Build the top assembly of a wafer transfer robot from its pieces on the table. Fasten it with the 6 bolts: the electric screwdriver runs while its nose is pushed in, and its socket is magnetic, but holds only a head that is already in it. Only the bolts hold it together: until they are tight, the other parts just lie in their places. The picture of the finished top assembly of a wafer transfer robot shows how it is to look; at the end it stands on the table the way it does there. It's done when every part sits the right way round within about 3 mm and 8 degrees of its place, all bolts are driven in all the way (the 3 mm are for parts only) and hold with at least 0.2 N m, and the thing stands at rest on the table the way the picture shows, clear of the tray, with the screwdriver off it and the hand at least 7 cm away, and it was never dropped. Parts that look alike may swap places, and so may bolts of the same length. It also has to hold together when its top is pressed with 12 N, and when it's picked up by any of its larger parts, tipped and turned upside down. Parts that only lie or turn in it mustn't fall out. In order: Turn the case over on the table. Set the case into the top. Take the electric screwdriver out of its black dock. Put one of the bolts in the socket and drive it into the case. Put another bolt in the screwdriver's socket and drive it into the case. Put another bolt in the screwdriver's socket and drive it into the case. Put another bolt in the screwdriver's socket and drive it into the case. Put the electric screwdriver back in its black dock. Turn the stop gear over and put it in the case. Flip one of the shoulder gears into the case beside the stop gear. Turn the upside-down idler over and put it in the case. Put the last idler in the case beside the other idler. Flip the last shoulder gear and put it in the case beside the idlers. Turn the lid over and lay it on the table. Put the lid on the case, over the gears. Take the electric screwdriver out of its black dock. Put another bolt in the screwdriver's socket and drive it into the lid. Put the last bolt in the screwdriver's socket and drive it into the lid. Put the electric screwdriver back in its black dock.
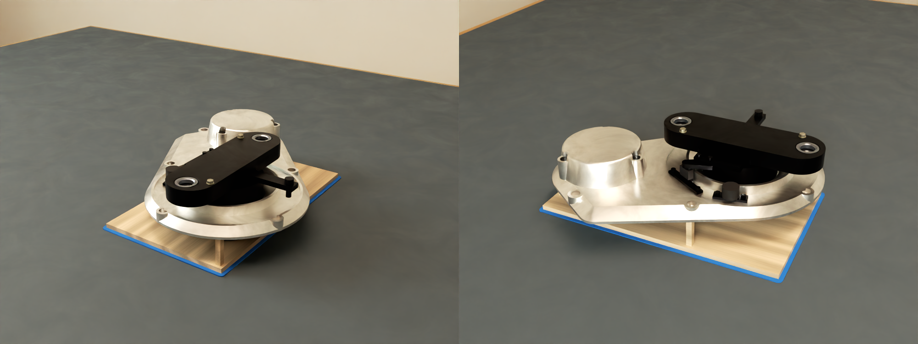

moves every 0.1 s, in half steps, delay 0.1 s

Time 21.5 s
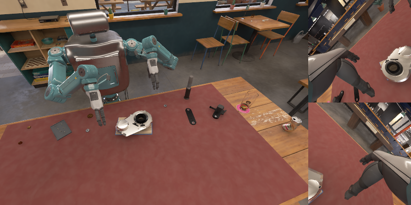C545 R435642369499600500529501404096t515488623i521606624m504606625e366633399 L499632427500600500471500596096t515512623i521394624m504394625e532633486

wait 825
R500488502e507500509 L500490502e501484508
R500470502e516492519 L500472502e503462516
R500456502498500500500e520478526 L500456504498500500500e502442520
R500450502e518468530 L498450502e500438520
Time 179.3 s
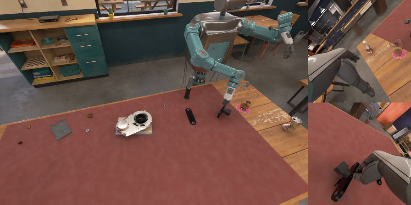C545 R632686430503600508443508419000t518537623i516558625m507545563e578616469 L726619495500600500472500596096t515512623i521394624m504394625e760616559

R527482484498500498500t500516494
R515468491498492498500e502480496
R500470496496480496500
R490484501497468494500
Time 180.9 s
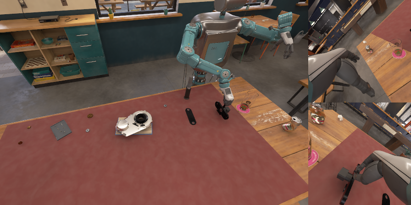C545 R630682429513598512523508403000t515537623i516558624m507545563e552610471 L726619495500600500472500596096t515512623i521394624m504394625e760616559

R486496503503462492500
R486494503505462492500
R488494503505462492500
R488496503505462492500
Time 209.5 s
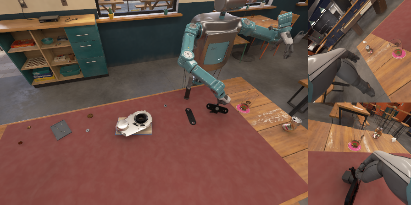C545 R624688437496593538594516470000t512544622i517552624m507545563e555618472 L726619495500600500472500596096t515512623i521394624m504394625e760616559

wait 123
Rt505515494
Rt504507497i501492496m499500502
Rt503495501i499503500m499499508
Rt503489502i499509502m499499510
Ri499509502
Rt501492501m500499504
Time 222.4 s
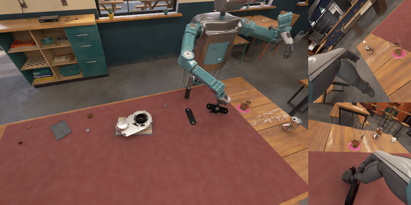C545 R624688437496593538594516470000t514537624i516557625m506544571e555618472 L726619495500600500472500596096t515512623i521394624m504394625e760616559

Rt501495501m500500502
Rt500498500
Rt500497500i499502499
Rt500495500i499506499
Ri499507499
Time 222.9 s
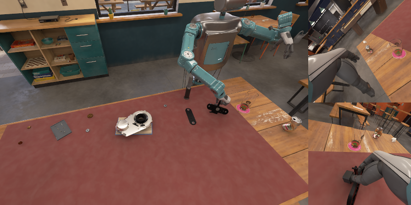C545 R624688437496593538594516470007t515531624i516562626m506544574e555618472 L726619495500600500472500596096t515512623i521394624m504394625e760616559

Rt500497500i500504500
hold
R500498504498500498500
R497498508497500494500
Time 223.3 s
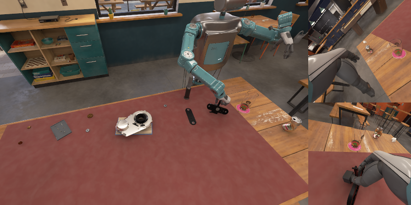C545 R624688437496593538594516470014t515527624i515568625m506544574e555618472 L726619495500600500472500596096t515512623i521394624m504394625e760616559

R497498510497498492500
R499500510499498492500
R499500508499500494500
R499500506
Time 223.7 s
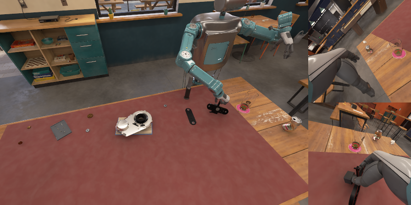C545 R623688439500593536595511471014t515527624i515567625m506544574e551619473 L726619495500600500472500596096t515512623i521394624m504394625e760616559

hold
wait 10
Rt500503500i500496500
Rt500506499i500497500
Rt501512497i501492498m500500497
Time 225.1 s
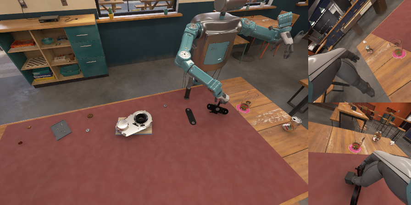C545 R623688439502594535595509470013t515527624i515567625m506544574e550619474 L726619495500600500472500596096t515512623i521394624m504394625e760616559

Rt501517495i502486495
Rt502518494i503482494m500500497
Rt501512496i502485495m500500497
Rt501512496i502485495m500500497
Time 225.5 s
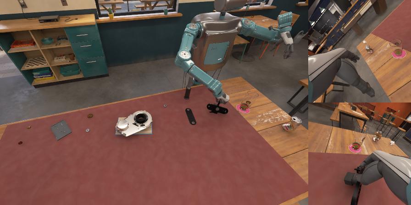C545 R624688439502594535595509470000t516539622i516561624m506544571e550619474 L727619495500600500472500596096t515512623i521394624m504394625e760616559

Rm500500497
Rt502513495i502485494m500500497
Rt502514495i502484494m500500497
Rm500500497
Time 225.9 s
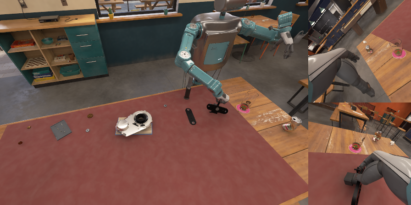C545 R623688439502594535595509470000t516539622i516561624m506544568e550619474 L726619495500600500472500596096t515512623i521394624m504394625e760616559

Rm500500497
Rm500500497
Rm500501498
hold
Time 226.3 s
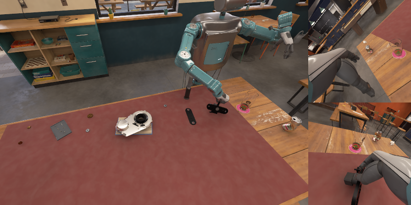C545 R623688439502594535595509470000t516539622i516561624m506544564e550619474 L726619495500600500472500596096t515512623i521394624m504394625e760616559

Rm500501499
hold
hold
hold
hold
hold
hold
hold
hold
hold
hold
hold
hold
hold
hold
hold
hold
hold
hold
hold
hold
hold
hold
hold
Rt501514495
hold
hold
hold
hold
hold
hold
hold
hold
hold
hold
hold
hold
hold
hold
hold
hold
hold
hold
hold
hold
hold
hold
hold
hold
hold
hold
Ri503484495
Rt502514494
hold
Ri502484494
hold
hold
hold
hold
hold
hold
hold
hold
hold
hold
hold
hold
hold
hold
hold
hold
hold
hold
hold
hold
hold
hold
Rt501514495
hold
hold
hold
hold
hold
hold
hold
hold
hold
hold
hold
hold
hold
hold
hold
hold
Rt502514494
hold
hold
hold
hold
hold
hold
hold
hold
hold
hold
hold
hold
hold
hold
hold
hold
hold
hold
hold
hold
hold
hold
hold
hold
hold
hold
hold
hold
hold
hold
hold
hold
hold
hold
Ri503483494
hold
hold
hold
hold
hold
hold
hold
hold
hold
hold
hold
hold
hold
hold
hold
hold
hold
hold
Rt502513495
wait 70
Ri502484494
Rt501506498i501492497
Rt500499500i501500500
Ri500501500
Rt500498500i500502500
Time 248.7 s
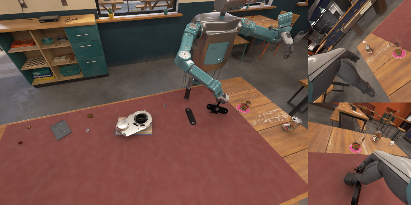C545 R623688439502594535595509470001t516538623i516562625m506545562e550619474 L726619495500600500472500596096t515512623i521394624m504394625e760616559

Rt500498500i500502500
Rt500497500i500503500
hold
Rt500495501m500499504
Rt500494501m500499506
Rt500494501
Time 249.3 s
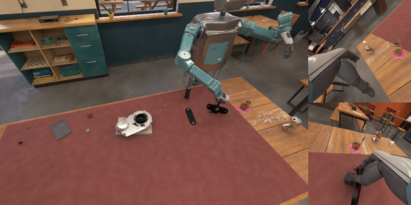C545 R623688439502594535595509470007t515533623i516566625m506544564e550619474 L726619495500600500472500596096t515512623i521394624m504394625e760616559

R500500498506498499500t500495501i499501500
R502502496516498497500m500498504
R503504492524498498500m500498504
R503504490530498499500m500499504
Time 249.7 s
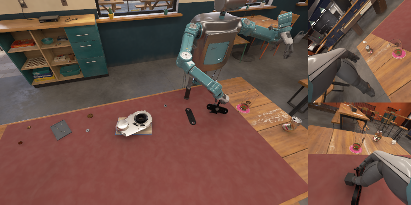C545 R624688439503591542595510472012t515528624i515567625m506543570e552621473 L726619495500600500472500596096t515512623i521394624m504394625e760616559

R503504490532498499500
R503502490530498499500m500501502
R501502494524498500500
R500504498516500499500
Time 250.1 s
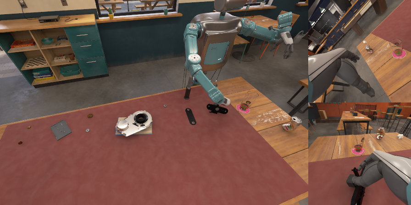C545 R624688438503579561596515476013t515527624i515567625m506543573e567625472 L726619495500600500472500596096t515512623i521394624m504394625e760616559

R500504500508500501500m500501501
hold
hold
R500500498500500500500
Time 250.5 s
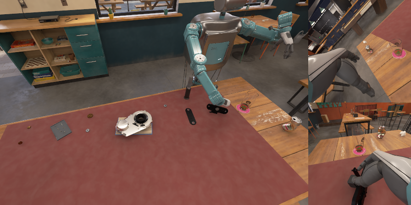C545 R624688438503575566596516477013t515527624i515567625m507543574e577626472 L726619495500600500472500596096t515512623i521394624m504394625e760616559

hold
R500500500
hold
hold
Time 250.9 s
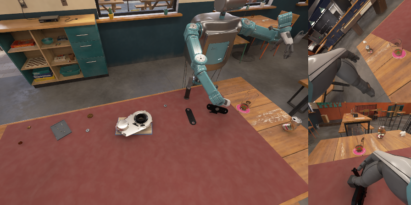C545 R624688438503575566596516477013t515527624i515567625m507543574e578626472 L726619495500600500472500596096t515512623i521394624m504394625e760616559

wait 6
Ri500499500
Rt501505499i501496499
Rt501513497i502489497m500500497
Rt502519494i503482494
Rt501517494i502484495m500500497
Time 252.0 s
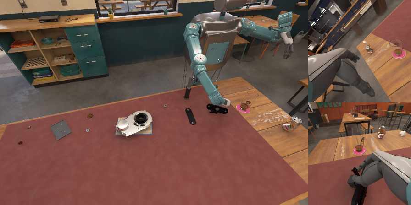C545 R624688438503575566596516477003t516534623i516560623m507544572e578626472 L726619495500600500472500596096t515512623i521394624m504394625e760616559

Rt501510497i501491498m500500497
Rt501512496i502489497m500500497
Rt501513496i502488496m500500497
Rt501516495i502486495m500500497
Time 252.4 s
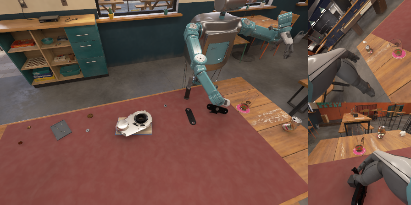C545 R624688438503575566596516477000t516536623i517558624m507544568e578626472 L726619495500600500472500596096t515512623i521394624m504394625e760616559

Rm500500497
Rt501517494m500500497
R500500500i502485494m500500497
Rm500501498
Rm500501498
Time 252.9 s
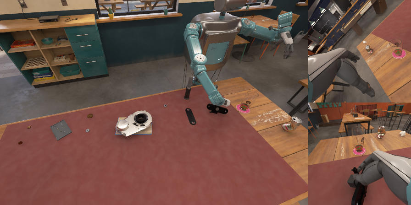C545 R624688438503575566596516477000t516536623i516558624m507544565e578626472 L726619495500600500472500596096t515512623i521394624m504394625e760616559

hold
hold
hold
hold
hold
hold
hold
hold
hold
hold
hold
hold
hold
hold
hold
hold
hold
hold
hold
hold
hold
hold
hold
hold
hold
hold
hold
hold
hold
hold
hold
hold
hold
hold
hold
hold
hold
hold
hold
Rt501516494
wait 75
R502500502494500501500
R503500510486500503500
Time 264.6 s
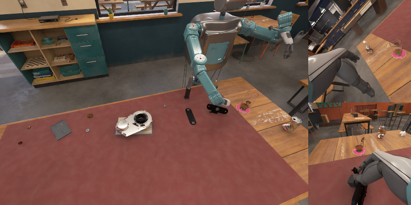C545 R624688438503575566596516477000t516536623i516558624m507545563e578626472 L726619495500600500472500596096t515512623i521394624m504394625e760616559

R502498518482500502500e414482499
R504498526478500504500
R507498531474500504500
R505498531472500504500
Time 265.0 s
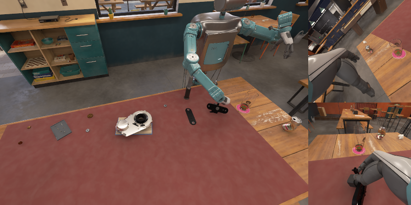C545 R624688440501583555596516475000t515536623i516558624m507545563e562622472 L726619495500600500472500596096t515512623i521394624m504394625e760616559

R504496528472500504500
R504498528471500506500
R505502531471500506500
R505504531472500504500e474472504
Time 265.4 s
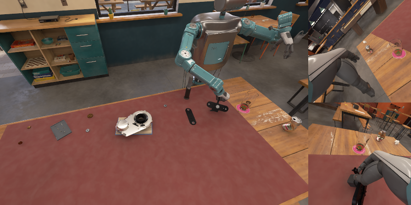C545 R625687445498593537595513472000t515536623i516558624m507545563e549617473 L726619495500600500472500596096t515512623i521394624m504394625e760616559

R506506529472500504500
R504508526471500506500
R504510526473500506500
R504512526473498506500
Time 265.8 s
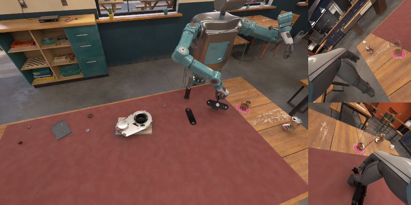C545 R626689451494599516595510469000t515536623i516558624m507545563e544611474 L726619495500600500472500596096t515512623i521394624m504394625e760616559

R502512524471498506500
R502514522471500506500
R502516520471500506500
R504516520469500505500
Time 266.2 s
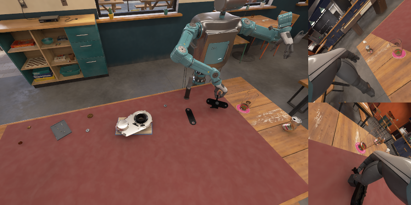C545 R627691456491599496595507468000t516536623i516557624m507545563e542612475 L726619495500600500472500596096t515512623i521394624m504394625e760616559

R502516518469502505500
R503516516469502505500
R503518516471500506500e510538505
R503518516471500506500
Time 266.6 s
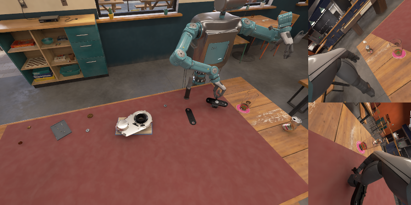C545 R627693460487596475594504467000t516536623i516557624m507545563e542620477 L726619495500600500472500596096t515512623i521394624m504394625e760615559

R503516512476500504500
Ri503485494
R498504500496500502500
R498502498
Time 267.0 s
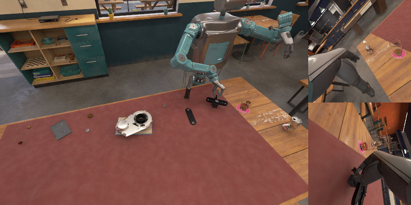C545 R628696462485590460594500467000t516536623i516557624m507545563e544626478 L726619495500600500472500596096t515512623i521394624m504394625e760616558

hold
hold
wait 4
R498504496t501511496i501489496
Rt500503499i500497499
